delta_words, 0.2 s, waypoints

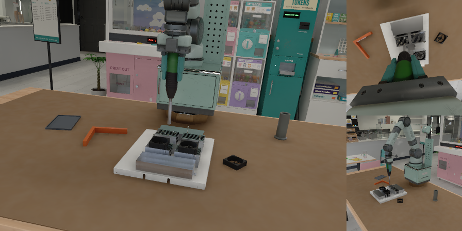R 8 171 856, 0 100 0, 98 0 -21, 37. Camera 428, 2 33 94, 100 -7 0

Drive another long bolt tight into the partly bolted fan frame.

R down 2 tipaway 0 close 37
